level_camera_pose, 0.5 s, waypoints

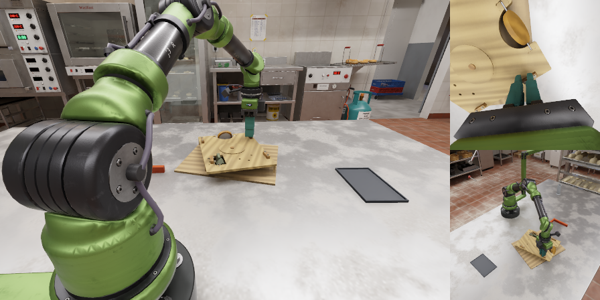R 83 256 687, 0 100 0, 22 0 98, 11. Camera 314, -1 43 90, 100 1 0
R521564422500600500522500598011

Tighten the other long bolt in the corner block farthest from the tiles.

R521564421501600500474500596011
